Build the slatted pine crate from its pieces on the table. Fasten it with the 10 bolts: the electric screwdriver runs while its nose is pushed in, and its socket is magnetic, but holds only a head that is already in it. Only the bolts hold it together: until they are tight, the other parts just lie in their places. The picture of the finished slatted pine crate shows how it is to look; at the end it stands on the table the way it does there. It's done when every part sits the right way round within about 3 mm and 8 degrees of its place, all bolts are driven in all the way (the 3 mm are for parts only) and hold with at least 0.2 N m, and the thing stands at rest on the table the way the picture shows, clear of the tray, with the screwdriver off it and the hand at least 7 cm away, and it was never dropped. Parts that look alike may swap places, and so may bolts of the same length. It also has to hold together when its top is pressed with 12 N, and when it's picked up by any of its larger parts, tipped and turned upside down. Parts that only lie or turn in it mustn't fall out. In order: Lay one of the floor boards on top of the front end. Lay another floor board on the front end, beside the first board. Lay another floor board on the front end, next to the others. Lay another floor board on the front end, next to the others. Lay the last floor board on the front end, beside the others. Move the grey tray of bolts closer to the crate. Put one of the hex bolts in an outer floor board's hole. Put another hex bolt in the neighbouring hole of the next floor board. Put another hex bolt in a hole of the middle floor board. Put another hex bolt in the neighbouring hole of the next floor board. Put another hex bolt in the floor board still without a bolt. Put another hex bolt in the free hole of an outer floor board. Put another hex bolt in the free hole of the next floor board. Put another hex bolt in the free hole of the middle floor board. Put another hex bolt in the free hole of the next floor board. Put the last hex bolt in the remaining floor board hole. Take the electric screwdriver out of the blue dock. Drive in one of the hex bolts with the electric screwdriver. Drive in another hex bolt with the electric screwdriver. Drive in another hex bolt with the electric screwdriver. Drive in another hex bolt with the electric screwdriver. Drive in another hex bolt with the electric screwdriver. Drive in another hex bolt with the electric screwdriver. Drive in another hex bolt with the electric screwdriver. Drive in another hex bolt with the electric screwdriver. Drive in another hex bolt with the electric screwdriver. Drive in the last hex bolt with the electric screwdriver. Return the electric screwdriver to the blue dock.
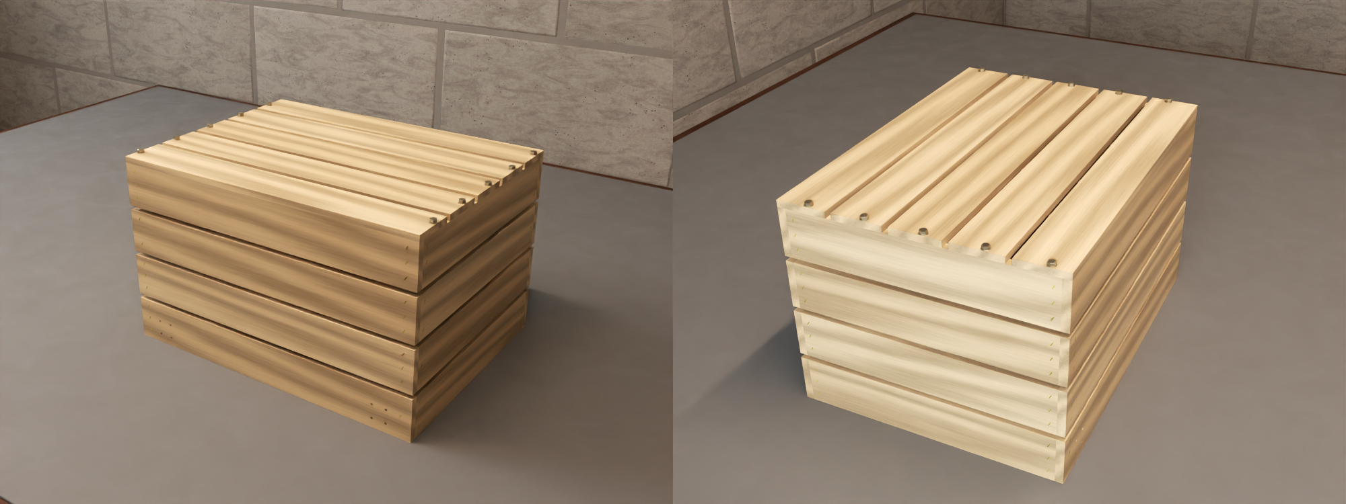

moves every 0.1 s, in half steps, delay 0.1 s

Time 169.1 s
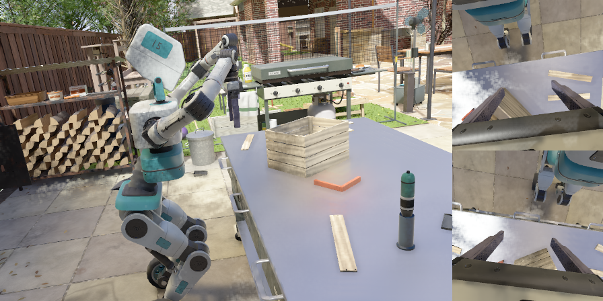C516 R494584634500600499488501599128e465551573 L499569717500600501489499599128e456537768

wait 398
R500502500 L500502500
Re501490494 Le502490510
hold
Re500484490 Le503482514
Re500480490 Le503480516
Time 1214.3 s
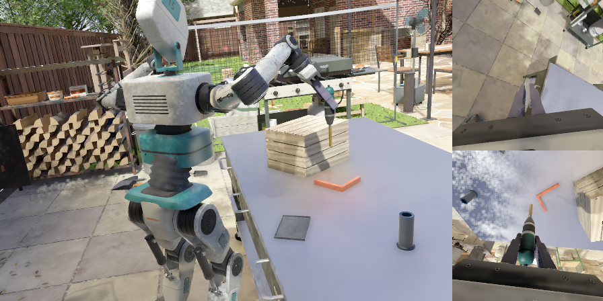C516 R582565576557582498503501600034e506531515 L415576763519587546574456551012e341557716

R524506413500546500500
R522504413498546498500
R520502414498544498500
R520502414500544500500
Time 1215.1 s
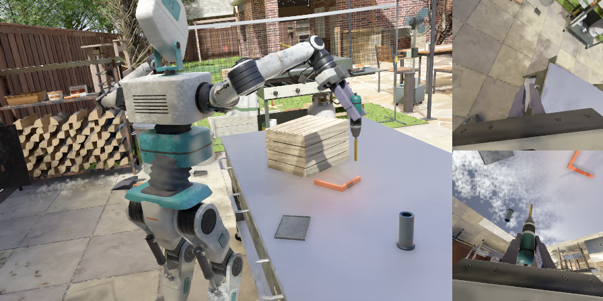C516 R592568535540582460570500572034e506524517 L415576763519587546574456551012e340557716

R518502416498544498500
R518504416500544500500
R518504416500544500500
R519504418498544498500
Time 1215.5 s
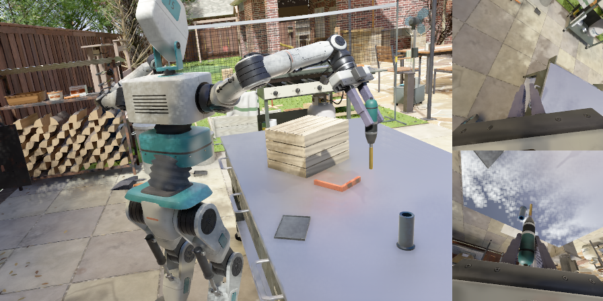C516 R597569515524582449590501544034e513522520 L415576763519587546574456551012e340557716

R519504418498544498500
R519504418500544500500
R521506419500544500500
R520516424498542498500
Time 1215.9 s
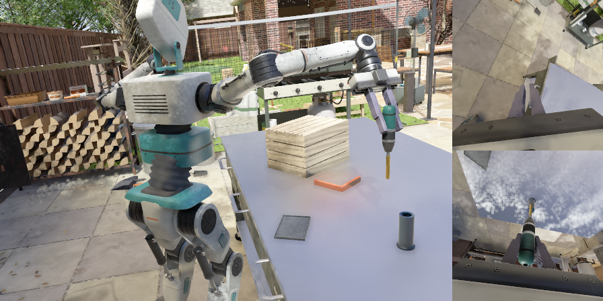C516 R600570499507582444599501514034e521523524 L415576763519587546574456551012e340557716

R518528433498536498500
R511542450498526498500
R506550472498516498500
R506544488
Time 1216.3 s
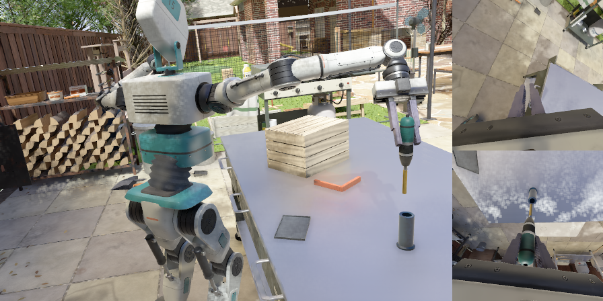C516 R604577484491582444599501486034e535528531 L415576763519587546574456551012e340557716

R502532500500502500500
R501516504
hold
hold
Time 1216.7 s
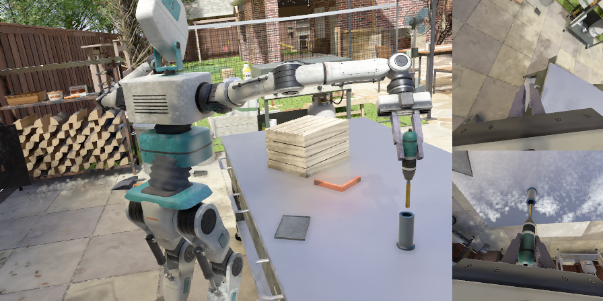C516 R605585483489582444598501482034e537531532 L415576763519587546574456551012e340557716

hold
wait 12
R498498500
R496510499
R496524499500498500500
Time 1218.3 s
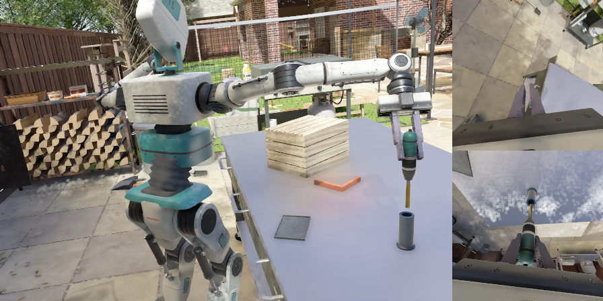C516 R604585483490582444598501483034e537531532 L415576763519587546574456551012e340557716

R498540498
R498552500
R500558502
R500558502e506524499
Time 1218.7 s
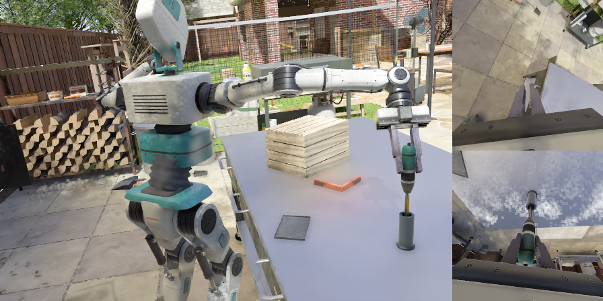C516 R604597482490582443599501484034e536534531 L415576763519587546574456551012e340557716

R500554502
R500550502
R498538502
R498526500
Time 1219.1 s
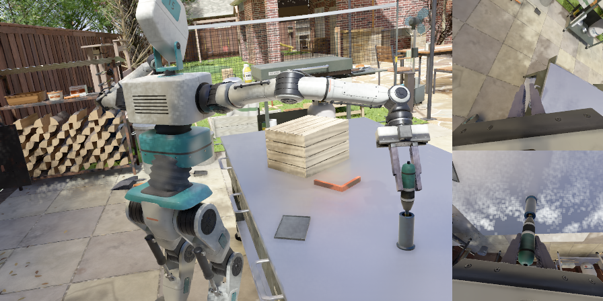C516 R604608482490582443599501483034e537538531 L415576763519587546574456551012e341557716

R500514500
hold
hold
hold
hold
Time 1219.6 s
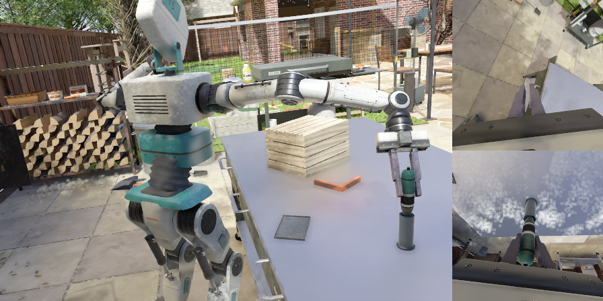C516 R604611482490582444599501484034e538539532 L415576763519587546574456551012e341557716

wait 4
R498502502
R498508502
R500510502
R500510502
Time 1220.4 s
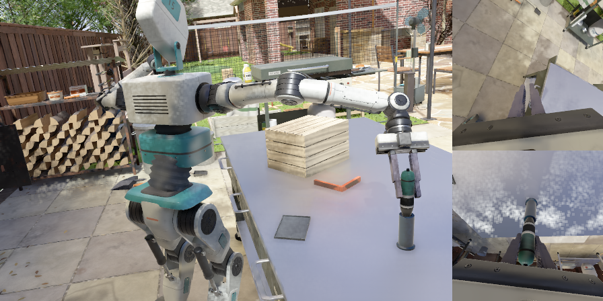C516 R604612482490582443599501483034e538539532 L415576763519587546574456551012e341557716

R500508502
R500506502
R500498500500500500500
R500498502
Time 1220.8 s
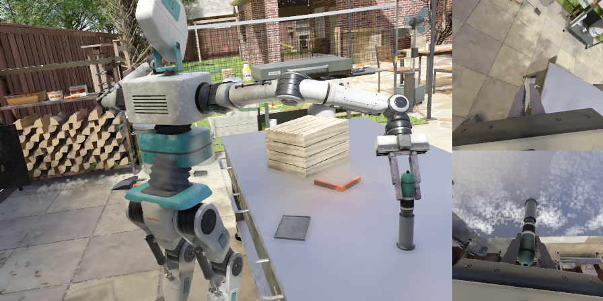C516 R604613482490582443599500483034e538539532 L415577763519587546574456551012e341557716

hold
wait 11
R500498502502500500536
R500500502
hold
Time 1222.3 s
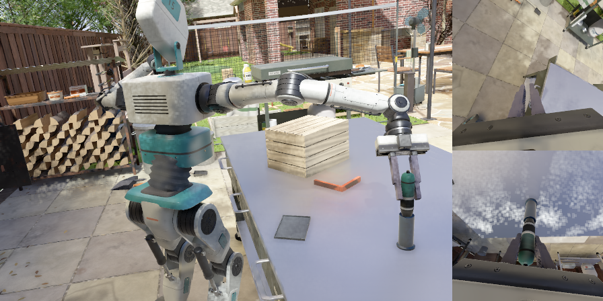C516 R604613482490582443599501483034e538539532 L415576763519587546574456551012e341557716

hold
hold
hold
hold
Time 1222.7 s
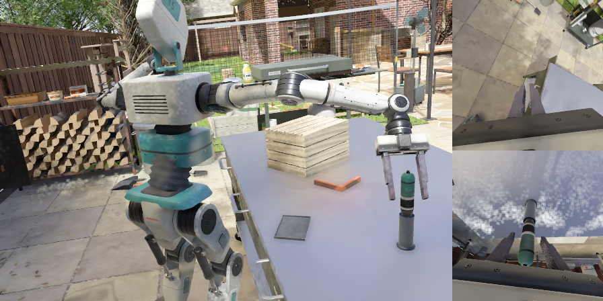C516 R604613483490582444599501483070e538539532 L415577763519587546574456551012e341557716

R500488508
R502472520
R505450534
R509430547
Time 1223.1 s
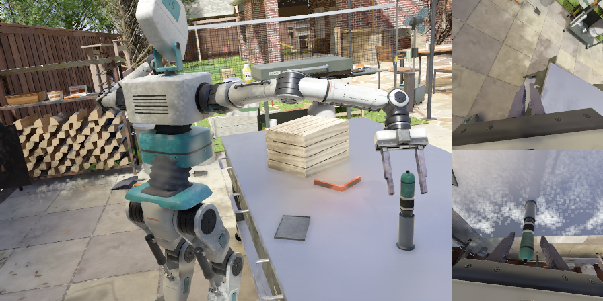C516 R605607487490582444599501484070e537537531 L415576763519587546574456551012e341557716

R510420553
R508416554
R506420544e508492508
R505428530
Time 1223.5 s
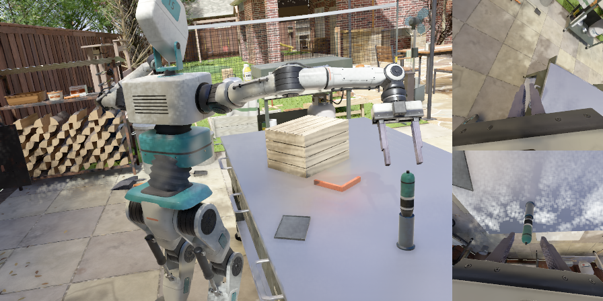C516 R607589498490582444599500484070e537533533 L415577763519587546574456551012e341557717

R504444520
R503460512
R501478506
R500492502
